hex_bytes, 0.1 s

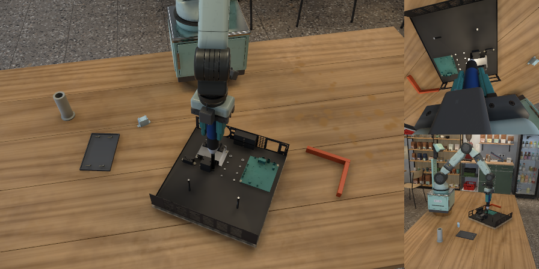R 13 693 594, 0 100 1, -92 0 39, 33. Camera 892, -2 76 64, 100 2 0

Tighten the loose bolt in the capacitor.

7FB7EE800800800800FF4
